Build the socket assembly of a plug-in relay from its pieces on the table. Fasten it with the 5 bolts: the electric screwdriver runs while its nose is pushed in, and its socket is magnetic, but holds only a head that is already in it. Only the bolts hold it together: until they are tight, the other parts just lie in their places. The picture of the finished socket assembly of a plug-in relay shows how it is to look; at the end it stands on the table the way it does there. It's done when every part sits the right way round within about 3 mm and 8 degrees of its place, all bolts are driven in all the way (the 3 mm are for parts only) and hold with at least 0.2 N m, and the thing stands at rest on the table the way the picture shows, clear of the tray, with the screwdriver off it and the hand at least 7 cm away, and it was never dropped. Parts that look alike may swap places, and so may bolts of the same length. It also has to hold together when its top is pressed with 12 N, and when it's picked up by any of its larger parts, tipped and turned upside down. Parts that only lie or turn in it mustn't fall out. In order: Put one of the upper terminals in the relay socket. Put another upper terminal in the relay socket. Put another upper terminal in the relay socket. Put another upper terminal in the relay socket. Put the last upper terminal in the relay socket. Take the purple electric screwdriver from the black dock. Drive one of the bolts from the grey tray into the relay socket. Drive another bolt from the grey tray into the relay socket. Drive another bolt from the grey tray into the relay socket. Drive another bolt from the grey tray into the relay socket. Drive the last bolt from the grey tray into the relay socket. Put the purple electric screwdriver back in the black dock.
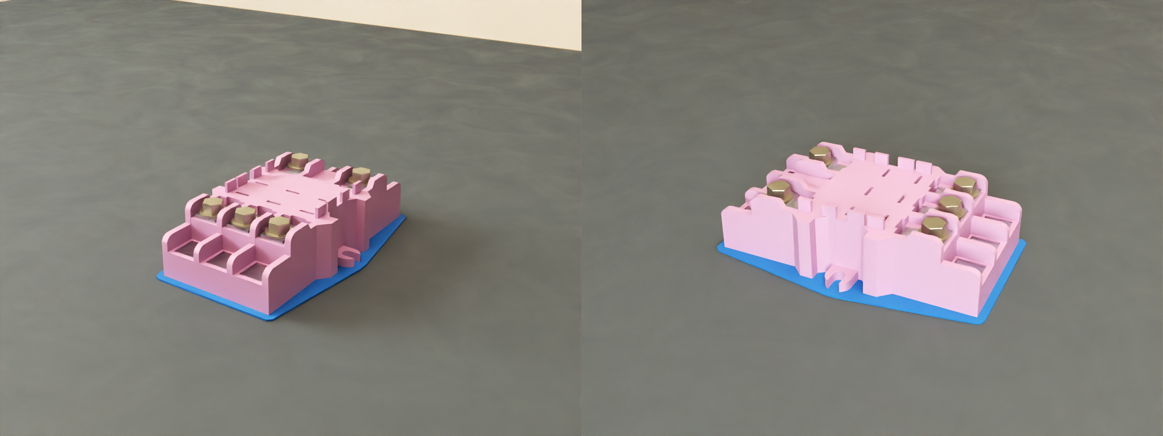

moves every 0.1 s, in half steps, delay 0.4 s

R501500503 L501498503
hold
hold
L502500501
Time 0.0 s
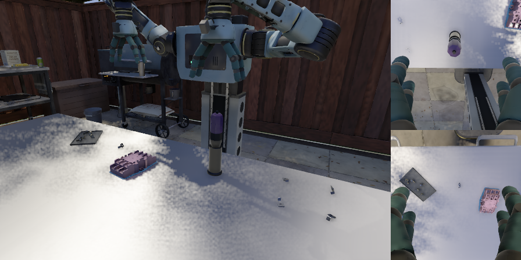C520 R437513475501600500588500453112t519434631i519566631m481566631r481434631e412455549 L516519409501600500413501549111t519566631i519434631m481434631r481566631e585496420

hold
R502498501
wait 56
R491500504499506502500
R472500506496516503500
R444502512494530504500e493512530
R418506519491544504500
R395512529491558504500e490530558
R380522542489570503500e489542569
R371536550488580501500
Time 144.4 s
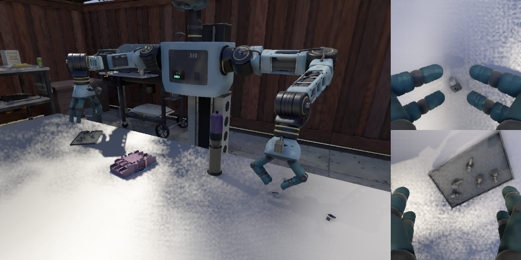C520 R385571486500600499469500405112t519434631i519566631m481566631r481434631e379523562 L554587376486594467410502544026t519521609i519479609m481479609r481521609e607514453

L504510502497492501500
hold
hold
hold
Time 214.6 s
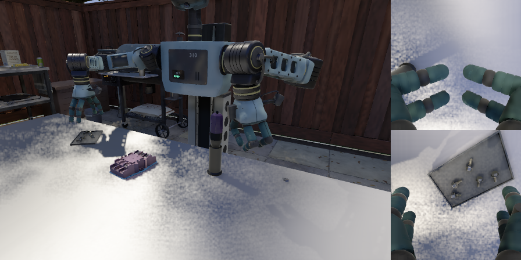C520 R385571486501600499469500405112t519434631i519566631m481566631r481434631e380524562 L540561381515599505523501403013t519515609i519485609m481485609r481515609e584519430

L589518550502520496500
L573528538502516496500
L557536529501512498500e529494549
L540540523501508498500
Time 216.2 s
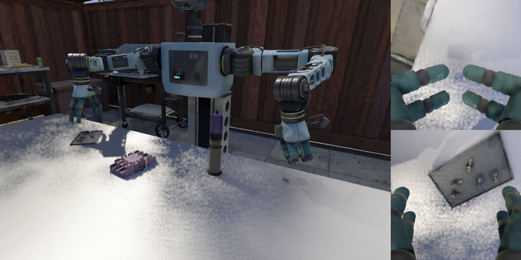C520 R385571486500600499469500405112t519434631i519566631m481566631r481434631e379525562 L576581399521598500492502400013t519515609i519485609m481485609r481515609e611513459

L501526503
hold
L499506502
hold
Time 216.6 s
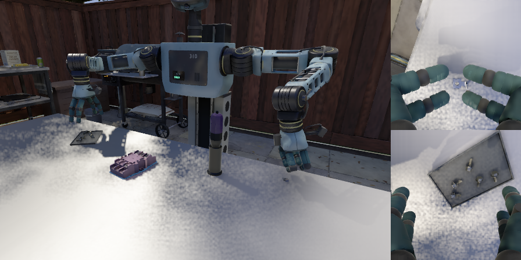C520 R385571486500600499469500405112t519434631i519566631m481566631r481434631e379525562 L576588399521598500492502400013t519515609i519485609m481485609r481515609e610513458

hold
hold
hold
hold
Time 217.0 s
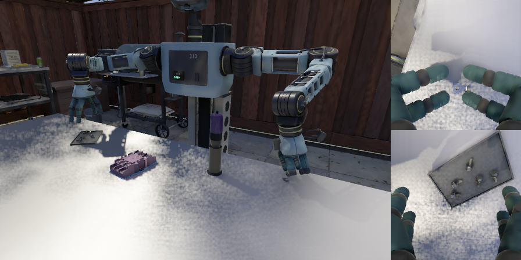C520 R385571486500600499469500405112t519434631i519566631m481566631r481434631e379525562 L576591399521598500492502400013t519515609i519485609m481485609r481515609e610514458

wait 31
L499502502
L497508501500502500500
L497514501
L499516497
L500514496
L501510494
L499510493
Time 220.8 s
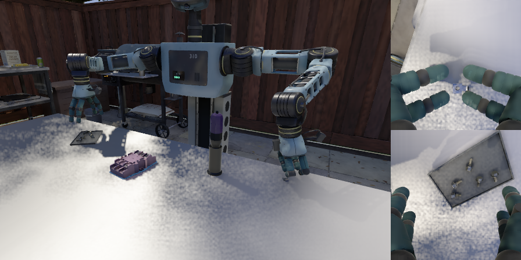C520 R385571486500600499469500405112t519434631i519566631m481566631r481434631e379525562 L576592399521598500492502400013t519515609i519485609m481485609r481515609e610514457

L500510491
L498508490
L500504491
L501502489
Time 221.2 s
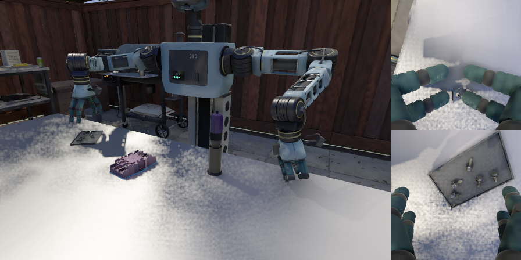C520 R385571486500600499469500405112t519434631i519566631m481566631r481434631e379525562 L576594398521598500492502400013t519515609i519485609m481485609r481515609e609515456

L502502488
L501498485
L499496484
L498492483
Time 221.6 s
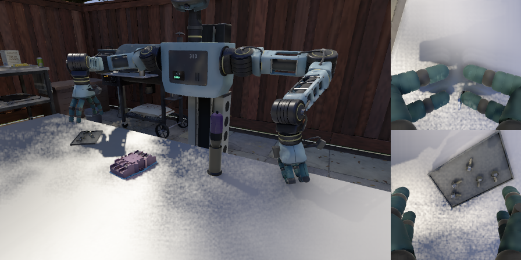C520 R385571486500600499469499405112t519434631i519566631m481566631r481434631e379525562 L575595397521598500491502400013t519515609i519485609m481485609r481515609e608516455

L498488483
L497488485
L498488486
L499490484
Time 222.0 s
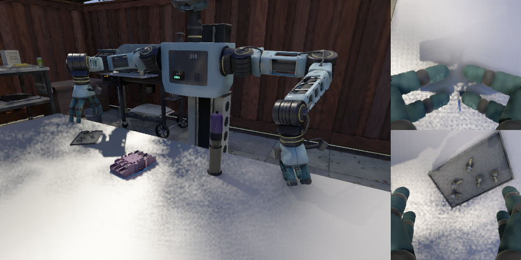C520 R385571486500600499469500405112t519434631i519566631m481566631r481434631e379525562 L575595394521598500491502400013t519515609i519485609m481485609r481515609e607516453

L500492482
L498494483
L499496484t500505500i500495500m500495500r500505500
L499494488t500506500i500494500m500494500r500506500
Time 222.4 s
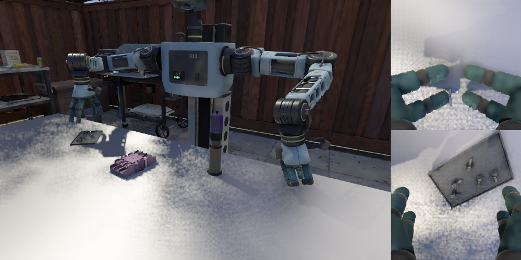C520 R385571486500600499469500405112t519434631i519566631m481566631r481434631e379525562 L575594391521598500491502400013t519515609i519485609m481485609r481515609e606517452

L500492491
L498492495
hold
hold
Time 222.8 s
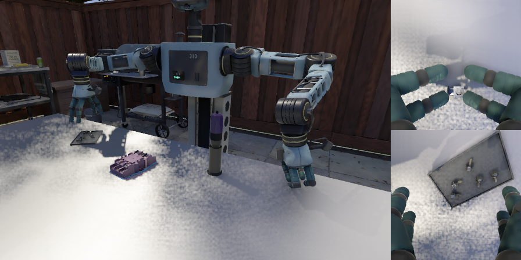C520 R385571486500600499469500405112t519434631i519566631m481566631r481434631e379525562 L575593387521598500491502400018t519517609i519483609m481483609r481517609e605518450

hold
hold
hold
hold
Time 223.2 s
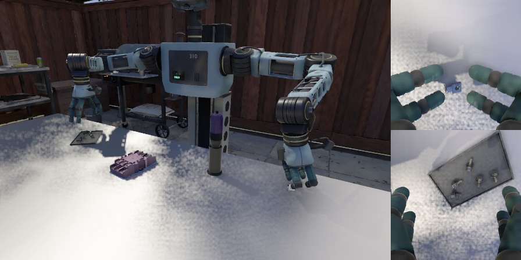C520 R385571486500600499469500405112t519434631i519566631m481566631r481434631e379525562 L574592386521598500491502400025t519521609i519479609m481479609r481521609e604518449

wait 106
L501496503
L501484503500496500500
L500472504499488497500
L500468509500466496500
L500474513502444492500
L499484515503424490500
L498492512504416488500e478506473
L495498513505412489500
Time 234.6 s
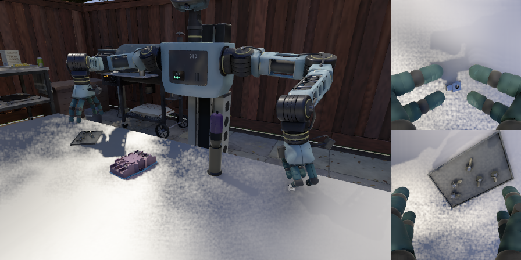C520 R385571486500600499469500405112t519434631i519566631m481566631r481434631e379525562 L575590386521598500494501400025t519521609i519479609m481479609r481521609e605518449

L494502512508412488500
L491504513507412490500
L489504512509414491500
L490506511511414492500
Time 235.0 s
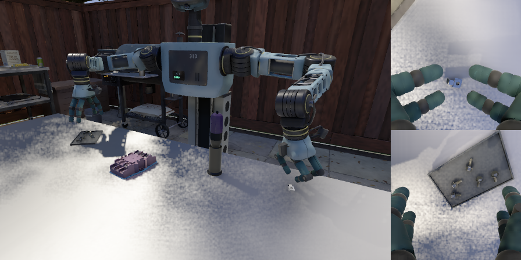C520 R385571486500600499469500405112t519434631i519566631m481566631r481434631e379524562 L575586389524597510533502406025t519521609i519479609m481479609r481521609e603519447

L488510510510414494500
L487514507512416495500e483506485
L488518505511424497500
L491522504507444499500
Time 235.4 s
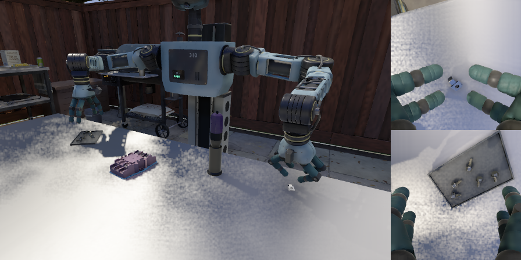C520 R385571486500600499469500405112t519434631i519566631m481566631r481434631e380524562 L573587391520594526576502435025t519521609i519479609m481479609r481521609e599521443

L494526504503466499500
L498518504500484500500
L499508502500494500500
hold
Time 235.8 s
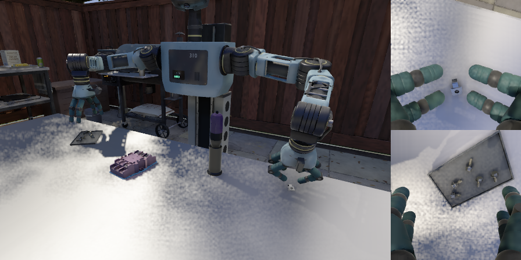C520 R385571486500600499469499405112t519434631i519566631m481566631r481434631e379524562 L571589393506592540598502481025t519521609i519479609m481479609r481521609e596522440

hold
hold
L501500503
hold
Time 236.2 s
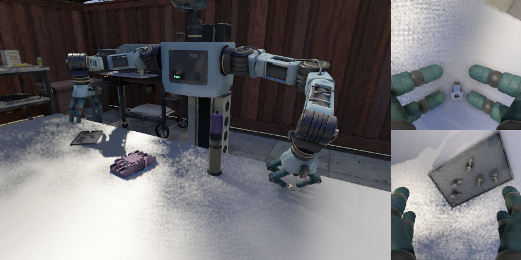C520 R385571486500600499469499405112t519434631i519566631m481566631r481434631e379524562 L570592393500591542600502496025t519521609i519479609m481479609r481521609e595523439

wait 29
L501504503498500499500
L501508503498498499500
L501510503
L499508502
hold
L500504500t500495500i500505500m500505500r500495500
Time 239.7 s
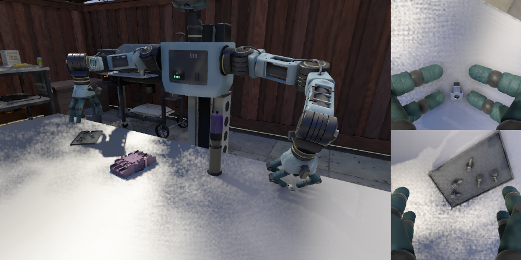C520 R385571486500600499469500405112t519434631i519566631m481566631r481434631e379524562 L570593393500591542600502496025t519521609i519479609m481479609r481521609e595523439

L500502500
Lt500495500i500505500
Lt500495500i500505500m500504501r500496501
L501500503t500495500i500505500m500504501r500496501
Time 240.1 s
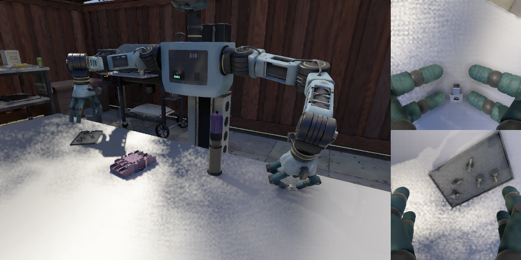C520 R385571486500600499469499405112t519434631i519566631m481566631r481434631e379524562 L570594393500591541600501497025t519521609i519479609m481479609r481521609e595524439

Lt500495500i500505500m500504501r500496501
Lt500495500i500505500m500504500r500496500
Lt500495500i500505500m500505500r500495500
Lt500495500i500505500m500499500r500501500
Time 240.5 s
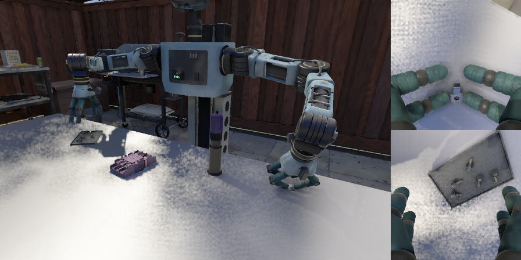C520 R385571486501600499469500405112t519434631i519566631m481566631r481434631e379524562 L570594393500591541600501497014t519515609i519485609m481484608r481516608e595524439

Lt500496500i500505500m500499500r500501500
L501500503t500500499i500501500m500501500r500499500
Lt500500499i500501498m500503499r500497499
hold
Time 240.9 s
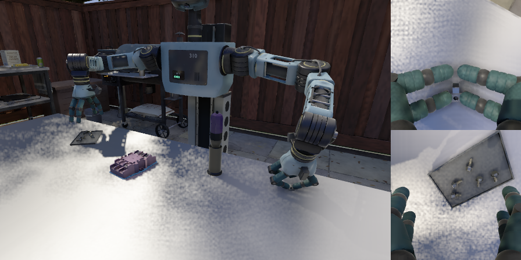C520 R385571486500600499469500405112t519434631i519566631m481566631r481434631e379524562 L570594393500591541600501497003t519509609i519490609m481488609r481512609e595524439

hold
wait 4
Le497534505
hold
Lm500502499r500498499
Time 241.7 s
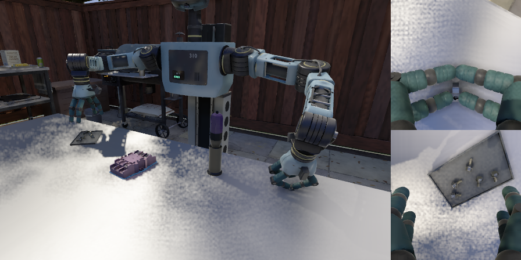C520 R385571486500600499469500405112t519434631i519566631m481566631r481434631e379524562 L570594393500591541600501497000t519507608i519493608m481489608r481511608e595523439

hold
hold
hold
Lr500498500
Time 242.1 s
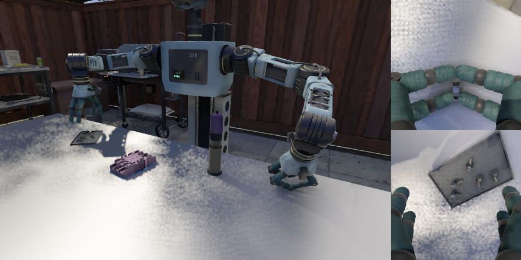C520 R385571486501600499469500405112t519434631i519566631m481566631r481434631e380524562 L570594393500591541600502497000t519507608i519493608m481489608r481511608e595527440

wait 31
L502500501
L502498501
L502496501
hold
L501490503
L501484503
L500466500
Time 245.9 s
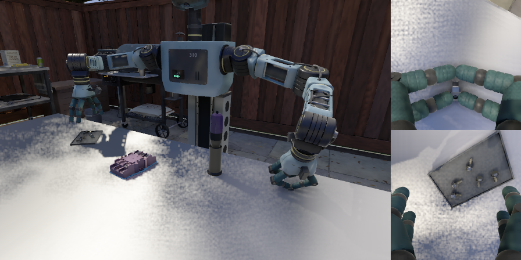C520 R385571486500600499469500405112t519434631i519566631m481566631r481434631e380523562 L570594393500591541600501497000t519507608i519493608m481489608r481510608e595528440

L498444499
L499422497
L498406499
L487398500500502500500
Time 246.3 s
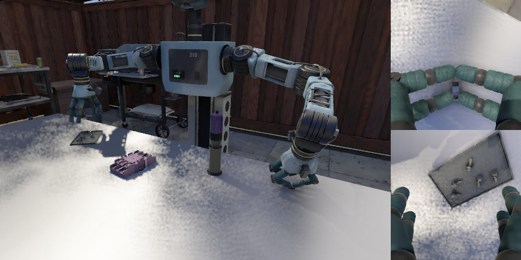C520 R385571486500600499469500405112t519434631i519566631m481566631r481434631e380523562 L570592393500591541600501497000t519507608i519493608m481489608r481510609e596527441

L470396502498504499500
L441410501496508500500e481476479
Re499504497 L412430500496512500500e469478468
L389456497493514501500
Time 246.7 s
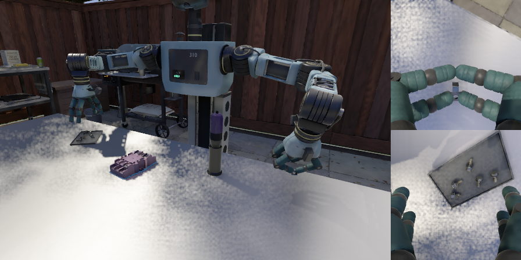C520 R385571486500600499469500405112t519434631i519566631m481566631r481434631e380523562 L570579393500591541600501497000t519507608i519493608m481490608r481510609e597524441

L377478495493516501500
L370490494490516502500
L373498493489516503500e428502456
Re501500498 L373498493489516503500e426492460
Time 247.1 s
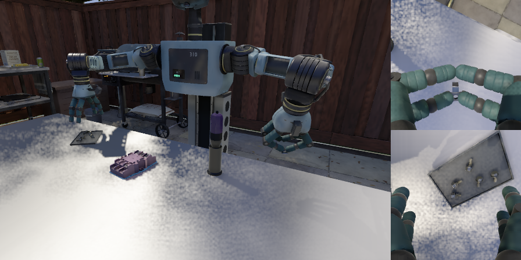C520 R385571486500600499469499405112t519434631i519566631m481566631r481434631e380523562 L559564392502592538600501492000t519507608i519493608m481490608r481510609e595520439

L374498496489516503500
L370500503489518503500e419494465
L367500510488518505500i500502499e419488470
Re499502497 L369502518488518505500
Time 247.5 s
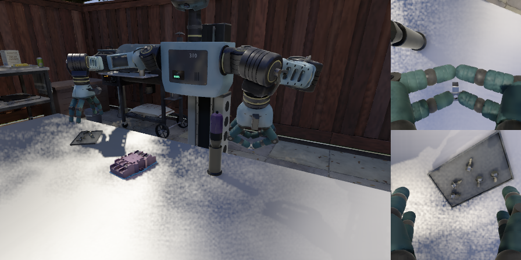C520 R385571486500600499469500405112t519434631i519566631m481566631r481434631e379524562 L537562390505594532598501482000t519507608i519493608m481490608r481510609e584521431

L374500525488516505500
L378500532490516506500
L379500534490516506500
L380500537490518506500
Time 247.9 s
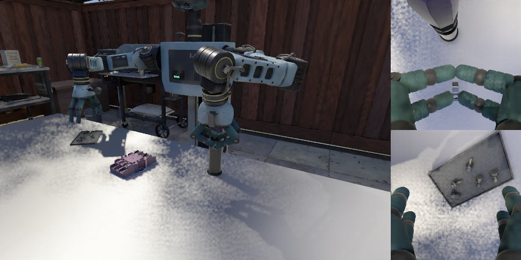C520 R385571486500600499469499405112t519434631i519566631m481566631r481434631e380524562 L514563390507596526596501472000t519507608i519493608m481490608r481510609e570519425

L380500542489518508500
L381502547489518508500e413496503
L380504553489516508500
L384504555490516506500
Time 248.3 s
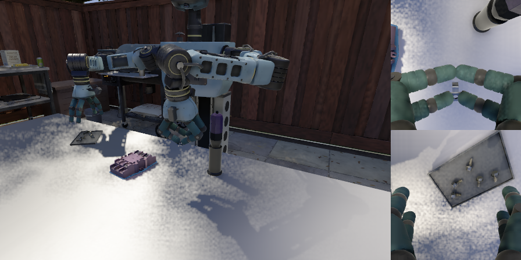C520 R385571486500600499469500405112t519434631i519566631m481566631r481434631e380524562 L495563394507598520593501463000t519507608i519493608m481490608r481510609e556518422

L388504555492516507500
L399508552492516507500
L412514545492514507500
L431524539495510506500
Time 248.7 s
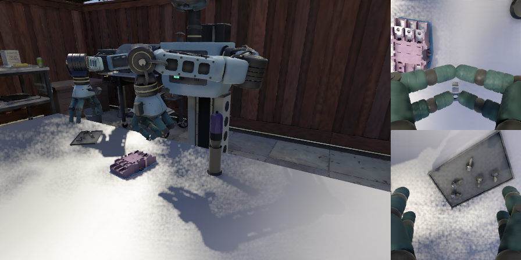C520 R385571486500600499469500405112t519434631i519566631m481566631r481434631e379524562 L471563403506599512588501452000t519507608i519493608m481490608r481510609e541518422

L449532530495508504500e457508518
Re499498497 L464540522
L477542515498504504500
L484540510498502504500
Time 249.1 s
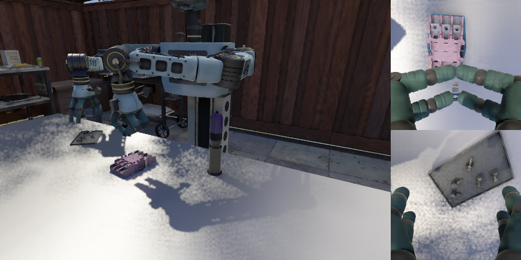C520 R384571486501600499469500405112t519434631i519566631m481566631r481434631e379524562 L454565411504600507583501445000t519507608i519493608m481490608r481510609e526518425

L489540508
L493538505
L498536504
L501534503499502502500t500499500
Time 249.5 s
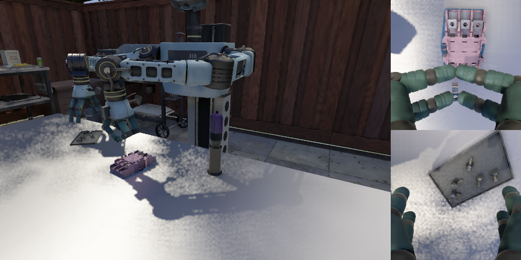C520 R384571486501600499469500405112t519434631i519566631m481566631r481434631e379524562 L447572414503600506581501442000t519507608i519493608m481490608r481510609e519519428

L504532502
L504530502
L502528501t500499499m500502500
L502522501
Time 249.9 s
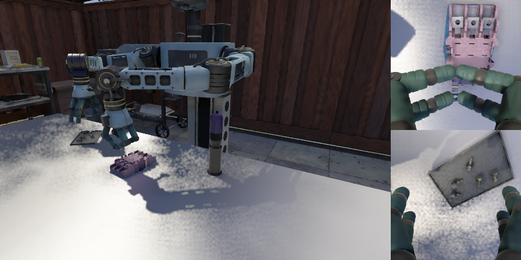C520 R384571486501600499469500405112t519434631i519566631m481566631r481434631e379524562 L445578415502600506581501442000t519507608i519493608m481490608r481510609e518523429

Lr500498499
hold
hold
hold
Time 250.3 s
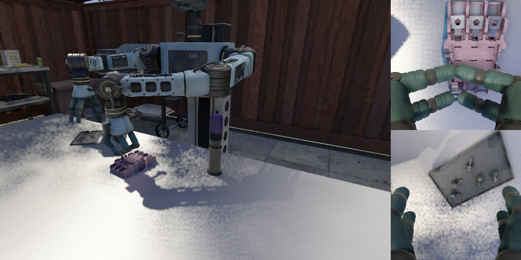C520 R384571486501600499469500405112t519434631i519566631m481566631r481434631e379524562 L445583415502600505581501441000t519506609i519493608m481490608r481510609e518525429

hold
hold
hold
hold
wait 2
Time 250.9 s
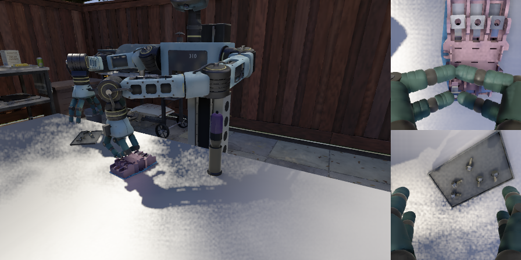C520 R384571486501600499469500405112t519434631i519566631m481566631r481434631e379524562 L445585415502600505581501441000t519506608i519493608m481491609r481510609e518526430

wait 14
L504500502
L504504502
L506506501501502498500
L506508501502504496500
L509508500502506496500
hold
L506506501
hold
hold
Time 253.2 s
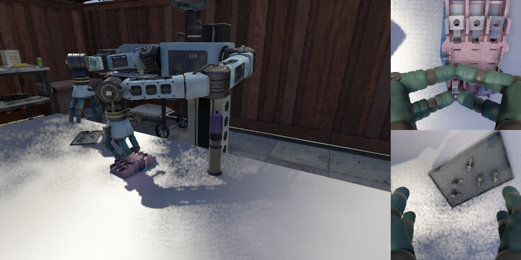C520 R384571486501600499469500405112t519434631i519566631m481566631r481434631e379524562 L445586415503600506580501440000t519506608i519493608m481491609r481510609e518526430

hold
hold
hold
hold
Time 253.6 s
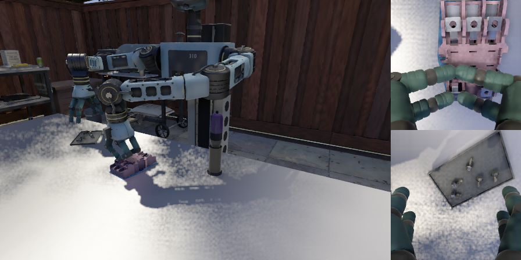C520 R384571486501600499469500405112t519434631i519566631m481566631r481434631e379524562 L446587415504600506579501439000t519506608i519493608m481491609r481510609e517527430

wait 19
Lt500502500i500499500m500500499r500500499
Lt500505501i500496501m500497500r500502500
Lt500506501i500494501r500503501
Lm500496501r500503501
Lm500498500
hold
hold
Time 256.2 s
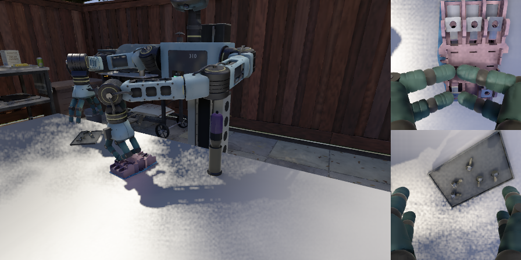C520 R384571486501600499469500405112t519434631i519566631m481566631r481434631e379524562 L446587415504600506579501439002t519509609i519491609m481489609r481511608e517527430

Lr500501500
hold
Lr500502500
hold
hold
Lr500500501
hold
hold
Lr500499500
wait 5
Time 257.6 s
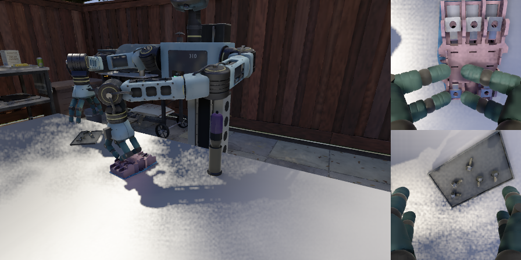C520 R384571486501600499469500405112t519434631i519566631m481566631r481434631e379524562 L446587415504600506579501439009t519513609i519487609m481487609r481513609e518527430

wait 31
L502498501
R502488501e499492497 L502490501e497488501
R502474501e499476497 L502474501e497472501
R502454501e499456497 L504454500e499454502
R504440502e501442498 L504438500e499440502
R504428502e501430498 L504428500e498430504
R504424502e501426498 L502424501e495426504
R502426501e502428496 L502426501e495426504
R502434501e502436496 L502434501e497434505
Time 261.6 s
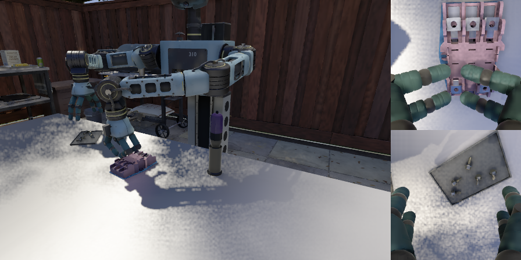C520 R384568486501600499469500405112t519434631i519566631m481566631r481434631e379520562 L446584415504600506579501439009t519513609i519487609m481487609r481513609e518523430

R503446499e502448496 L504446502e497446505
R503464499 L504464502
hold
R502494501
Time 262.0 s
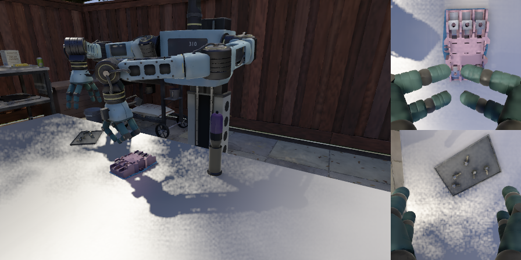C520 R385557486500600499469499405112t519434631i519566631m481566631r481434631e379508562 L446573415504600506579501439009t519513609i519487609m481487609r481513609e518511429

hold
hold
hold
hold
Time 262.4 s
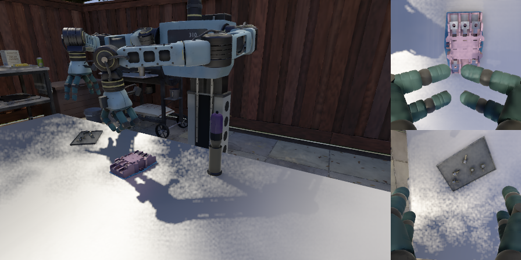C520 R385548486501600499469500405112t519434631i519566631m481566631r481434631e379501562 L446564415504600506579501439009t519513609i519487609m481487609r481513609e518504429

hold
hold
hold
hold
R504498502
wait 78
L503498504
L502500510506496501500
L500500522512490502500
L496502538525482504500
L494502555537474508500
